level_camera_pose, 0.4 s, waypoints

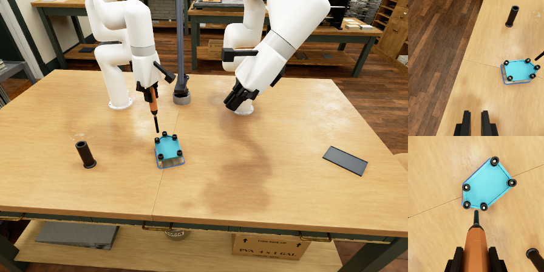R -191 412 730, 0 100 0, -42 0 -91, 27. L 83 307 516, -57 82 -11, -19 0 98, 11. Camera 1427, 0 64 77, 100 -1 0
R452603432500600500458500409027 L521577379443582489481500598011

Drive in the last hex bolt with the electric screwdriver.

R448603429500600500457500409000
